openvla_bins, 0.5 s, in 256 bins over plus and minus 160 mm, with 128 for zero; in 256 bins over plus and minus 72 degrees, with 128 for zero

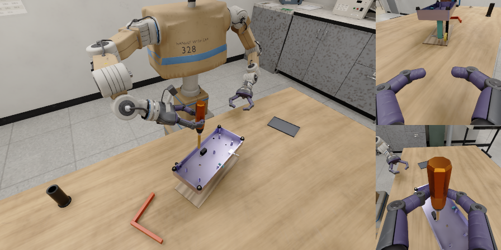R 35 -24 608, 86 11 50, 33 64 -70, 22, tips 0 -19 145, 0 19 146. L 277 -87 1013, -40 81 -42, -90 -28 32, 40, tips 0 29 130, 0 -28 130. Base. Camera 717, -2 -74 -68

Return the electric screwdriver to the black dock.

126 129 128 128 128 128 14 128 128 128 128 128 128 127 128 127 128 128 128 81 128 128 128 128 128 128 128 56 128
